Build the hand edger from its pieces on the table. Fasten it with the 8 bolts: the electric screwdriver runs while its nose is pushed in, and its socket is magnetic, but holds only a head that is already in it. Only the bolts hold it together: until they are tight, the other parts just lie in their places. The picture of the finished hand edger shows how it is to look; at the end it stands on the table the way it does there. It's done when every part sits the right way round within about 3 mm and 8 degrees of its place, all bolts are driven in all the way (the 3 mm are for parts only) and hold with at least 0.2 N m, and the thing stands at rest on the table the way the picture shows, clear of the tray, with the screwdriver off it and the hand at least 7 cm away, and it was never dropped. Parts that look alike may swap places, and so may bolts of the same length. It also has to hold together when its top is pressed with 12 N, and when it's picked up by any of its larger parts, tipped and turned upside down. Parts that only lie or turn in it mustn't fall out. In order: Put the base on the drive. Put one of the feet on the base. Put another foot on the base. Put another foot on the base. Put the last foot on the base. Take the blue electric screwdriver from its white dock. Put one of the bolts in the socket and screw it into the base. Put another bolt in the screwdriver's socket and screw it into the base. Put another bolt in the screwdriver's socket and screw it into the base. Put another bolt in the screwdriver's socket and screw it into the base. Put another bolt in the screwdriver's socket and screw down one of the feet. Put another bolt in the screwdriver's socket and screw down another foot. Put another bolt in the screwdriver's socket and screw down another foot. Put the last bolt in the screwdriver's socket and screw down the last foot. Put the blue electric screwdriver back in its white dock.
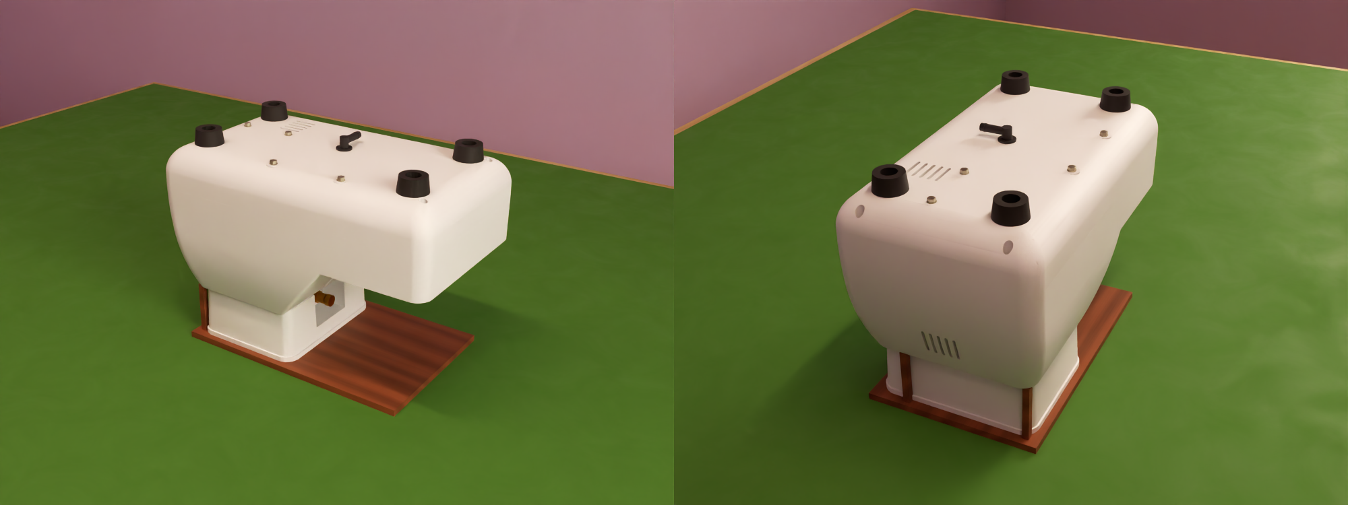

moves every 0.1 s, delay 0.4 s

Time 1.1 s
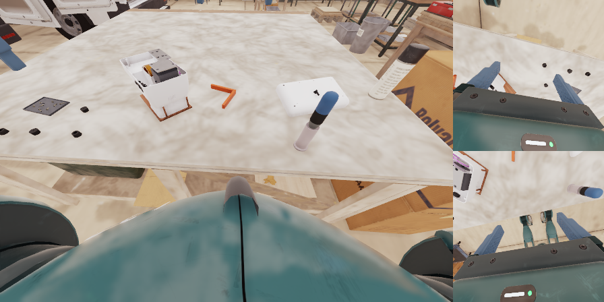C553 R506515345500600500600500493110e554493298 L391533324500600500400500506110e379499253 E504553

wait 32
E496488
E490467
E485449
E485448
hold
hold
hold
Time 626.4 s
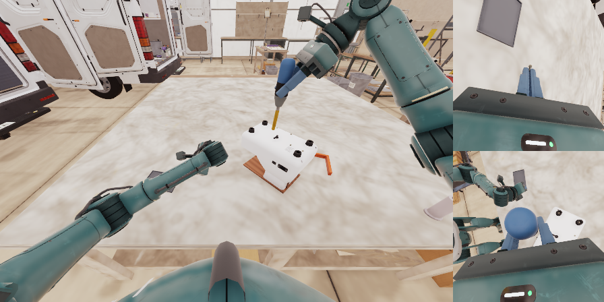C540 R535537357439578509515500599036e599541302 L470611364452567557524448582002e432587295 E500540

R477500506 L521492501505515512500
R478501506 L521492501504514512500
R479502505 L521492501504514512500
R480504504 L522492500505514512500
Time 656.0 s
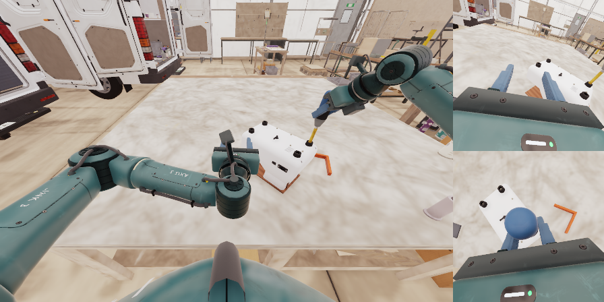C540 R581559369483578560596500526036e624550278 L510568345508513599600499492060e433561308 E500540

hold
R500505501
hold
hold
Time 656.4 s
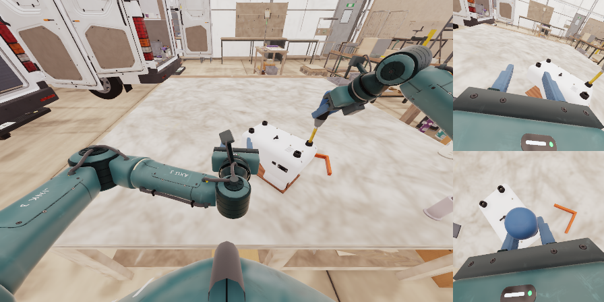C540 R581559369483578560596500526036e624550278 L510568345508513599600499492060e433561308 E500540

R500505501
hold
R500505501
hold
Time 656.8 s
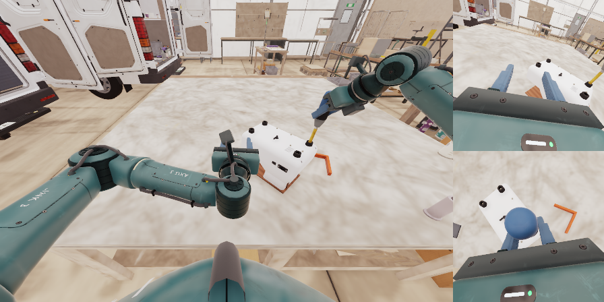C540 R581559369483578560596500526036e624550278 L510568345508513599600499492060e433561308 E500540

hold
hold
hold
hold
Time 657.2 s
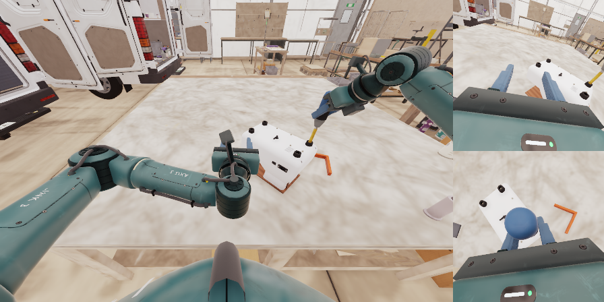C540 R581559369483578560596500526036e624551278 L510568345508512599600499492060e433561308 E500540

hold
hold
hold
hold
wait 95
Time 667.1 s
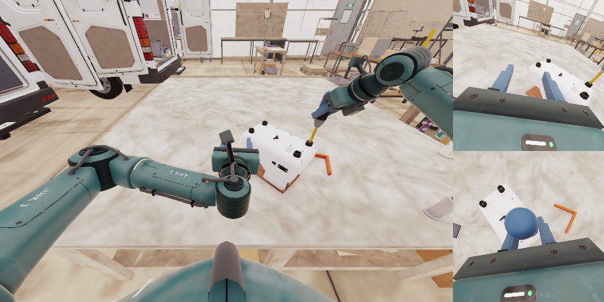C540 R581559369483578560596500526036e624551278 L510568345508513599600499492060e433561308 E500540

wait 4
R499502501
R500496501
R501486500
R506476498
R516463494501501500500
R526464490501502500500
R537474485500503500500
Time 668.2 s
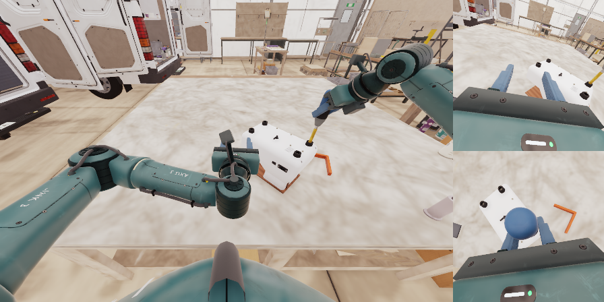C540 R581558369483579559596501526036e623550279 L510568345508513599600499492060e432561308 E500540

R544484481500503500500
R549491479500503500500
R550496478500503500500
R550499479500503500500
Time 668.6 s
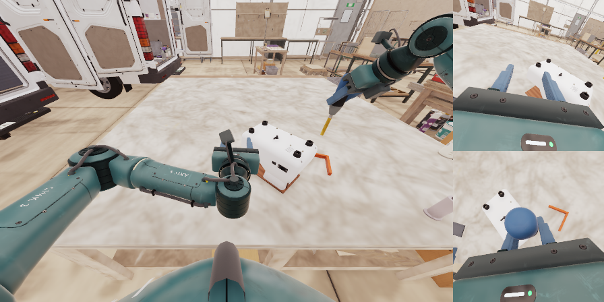C540 R591545365485579560597501524036e625545276 L510568345508513599600499492060e432561308 E500540

R551500480500504500500
R551502481500503499500
R551504481500503499500
R551506479500503500500
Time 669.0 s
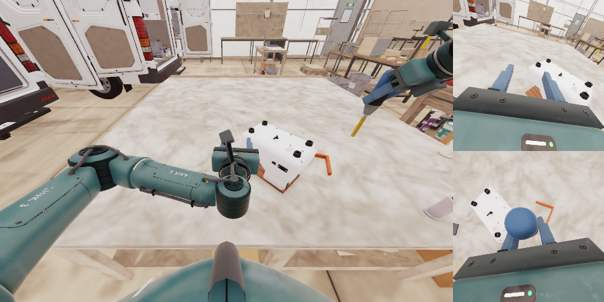C540 R612543357487578561598501520036e632544264 L510568345508513599600499492060e432561308 E500540

R552508478501504500500
R551509478500504500500
R551510479500503500500
R548512480500503499500
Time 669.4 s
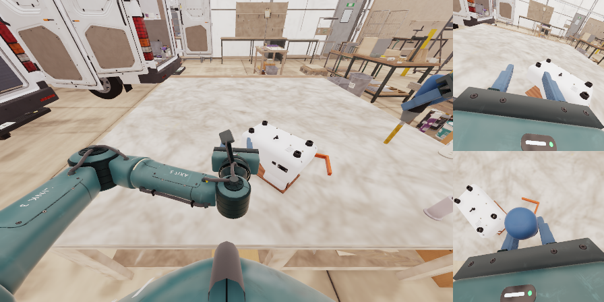C540 R634545348490579561599500515036e636542252 L510568345508513599600499492060e432561308 E500540

R548514480500503499500
R546515481500503500500
R545517482500503500500
R547520482500504500500
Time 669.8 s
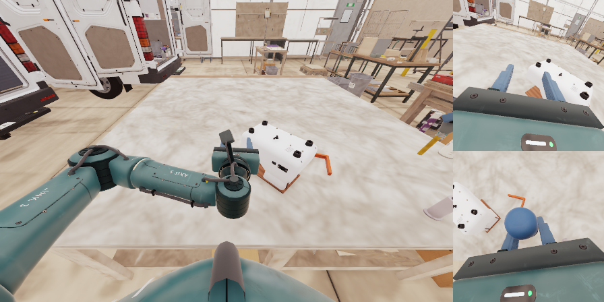C540 R656549340493578562599500511036e637540242 L510568345508513599600499492060e432561308 E500540

R547522483500504500500
R543527483500503499500
R537533484500503499500
R528539488500503500500
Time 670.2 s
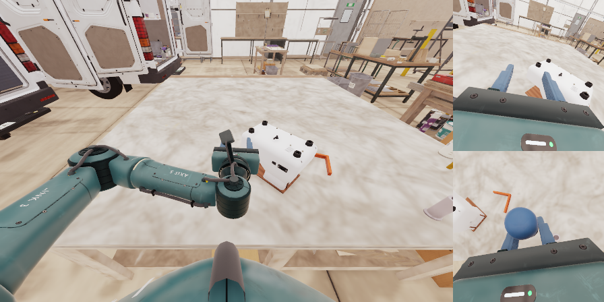C540 R676557332496578562600500506036e637539240 L510568345508513599600499492060e432561308 E500540

R518543493
R510543496
R504538498499501499500
R501529498
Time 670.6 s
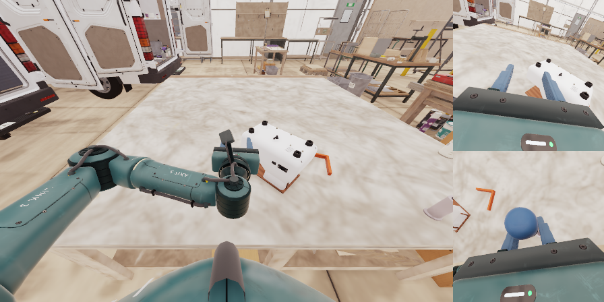C540 R692571326499578563600500502036e637541243 L510568345508513599600499492060e432561308 E500540

R499521499500500500500
R500513499
R500506500
hold
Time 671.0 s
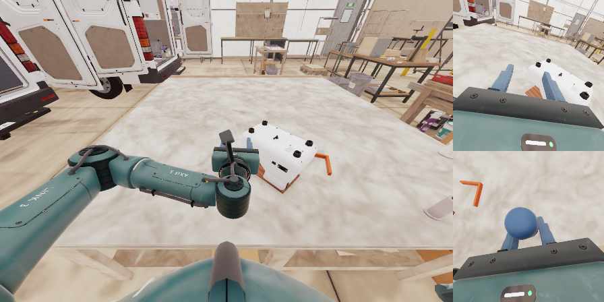C540 R695588325500578562600500500036e637544243 L510568345508513599600499492060e432561308 E500540

R499499499
hold
hold
R500499500
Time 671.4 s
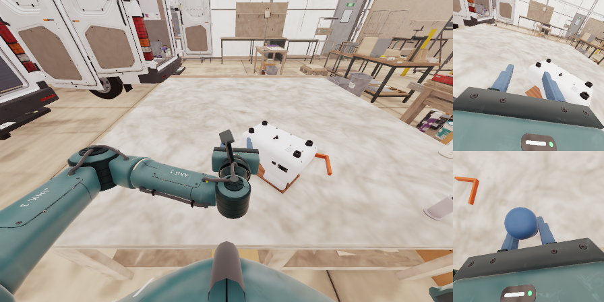C540 R695592325500578562600500501036e637545244 L510568345508513599600499492060e432561308 E500540

hold
hold
hold
hold
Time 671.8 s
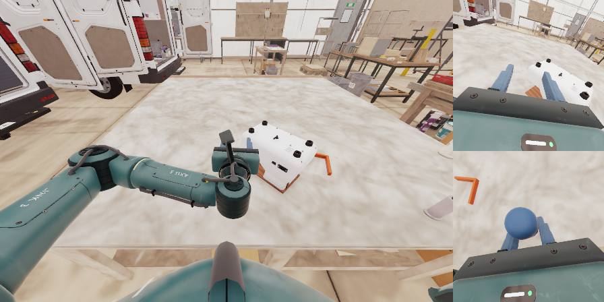C540 R695592324500578562600500501036e637545243 L510568345508513599600499492060e432561308 E500540

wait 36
R499504500
R499512501
R499517501
R500518500
R500515499
R500512499
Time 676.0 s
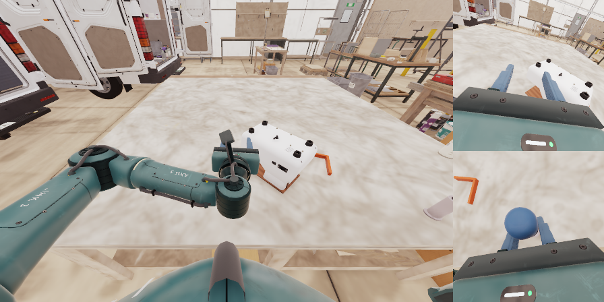C540 R695595325500578562600500501036e637545244 L510568345508513599600499492060e432561308 E500540

R500508500
R500506500
R500505500
R500505499
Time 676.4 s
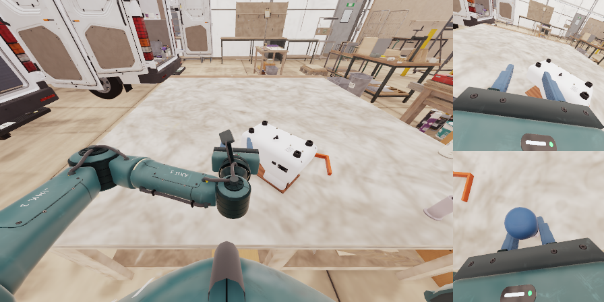C540 R695602325500578562600500501036e637548245 L510568345508513599600499492060e432561308 E500540

R499504500
R500503500
R500502500
hold
